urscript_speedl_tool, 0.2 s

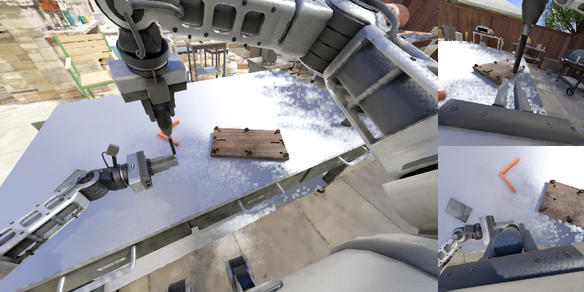R -134 187 297, -17 94 30, 88 0 48, 34. L -143 353 291, 89 6 46, 46 0 -89, 14. Base. Head -18 45. Camera 461, 0 71 71, 100 0 0

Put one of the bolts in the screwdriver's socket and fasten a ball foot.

speedl(in_tool([0.072, 0.055, -0.084, -0.03, -0.01, 0.09]), a=5) # right
rq_move(199) # right
speedl(in_tool([0.002, -0.006, 0.014, 0.00, 0.00, 0.00]), a=5) # left
rq_move(223) # left
set_base([0.000, 0.000, 0.00])
set_head([0.00, 0.00])
